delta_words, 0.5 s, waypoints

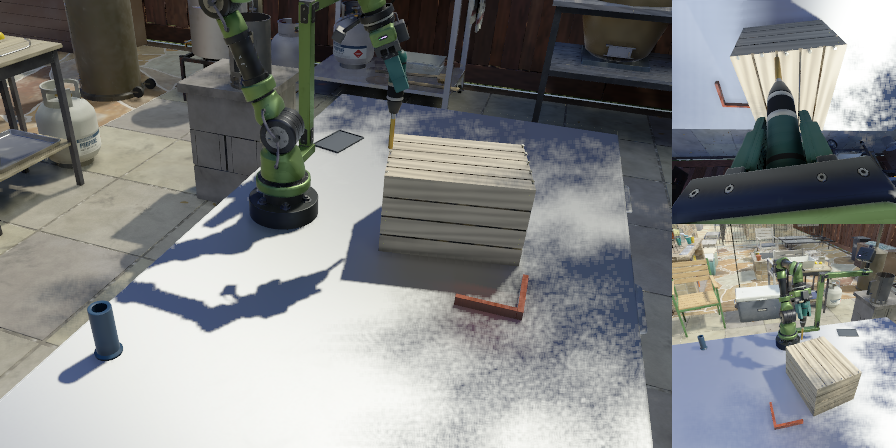R 145 382 1218, 40 92 -3, 6 0 100, 39. Camera 745, 2 51 86, 100 -3 0

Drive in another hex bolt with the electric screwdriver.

R right 2 down 3 away 19 tipaway 0 close 39
